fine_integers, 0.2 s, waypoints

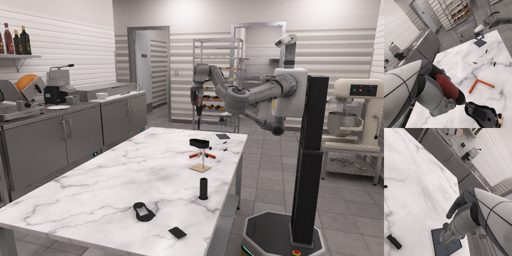R 513 -418 889, 12 -18 -98, 96 -21 16, 3, tips 17 37 122, 19 65 124, 7 47 80, -11 44 72. L 559 221 1172, 2 -5 -100, -51 86 -5, 26, tips 15 -30 134, 27 -75 136, 7 -70 135, -11 -68 131. Base. Camera 140 1751 1424, 28 -93 -24, -96 -29 0
51304,-41833,88929,22868,18170,-286,306,1738,3664,12213,1866,6477,12384,704,4703,8022,-1056,4365,7163,55904,22140,117153,-8350,30221,-779,2572,1527,-3026,13360,2674,-7457,13555,711,-6979,13489,-1104,-6778,13123,0,0,0

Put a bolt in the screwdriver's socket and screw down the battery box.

51596,-46810,87828,25496,16836,-138,323,1727,3610,12213,1816,6486,12390,700,4692,8018,-1056,4295,7130,54693,22371,114760,-8221,30269,-782,1052,2427,-7024,11560,2142,-4083,12067,737,-6334,13263,-1106,-6816,13126,1,0,1
